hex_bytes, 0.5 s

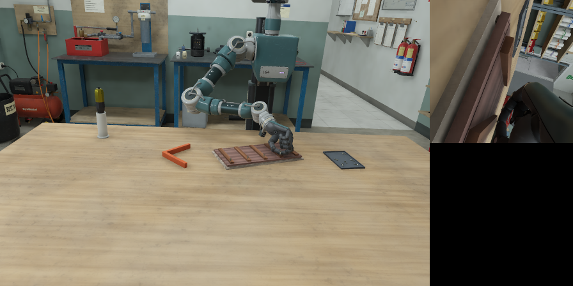R 270 497 1114, -20 46 -86, 98 0 -22, 0, tips 17 39 106, 19 52 108, 7 43 71, -10 41 64, -21 40 58. Base. Camera 527, 2 38 92, 100 -4 0

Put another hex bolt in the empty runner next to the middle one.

8117E5802800800800FFD800800800800800800800800800800800800800800800800800800
